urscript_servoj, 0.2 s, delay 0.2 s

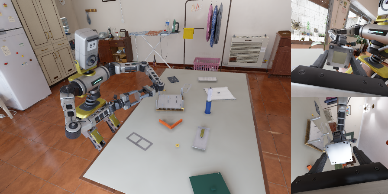R joints 66 39 -91 125 -30 -22 6, 396 82 235, 42 91 0, 0 0 100, 82. L joints 82 49 -101 84 0 79 -107, 403 100 238, -43 -90 1, -90 43 0, 67. Torso joints 361. Base. Camera 1049 -774 873, -48 71 -52, 86 51 -9
servoj([1.1561, 0.6758, -1.5899, 2.1794, -0.5277, -0.3829, 0.1093]) # right
rq_move(64) # right
servoj([1.4358, 0.8506, -1.7587, 1.4642, -0.0052, 1.3871, -1.8736]) # left
rq_move(99) # left
set_torso([0.361])
set_base([0.000, 0.000, 0.0000])

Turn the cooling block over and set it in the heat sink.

servoj([1.1182, 0.7726, -1.5702, 2.2515, -0.5597, -0.3550, 0.1143]) # right
servoj([1.4640, 0.8833, -1.7759, 1.4820, -0.0177, 1.3627, -1.8117]) # left
rq_move(127) # left
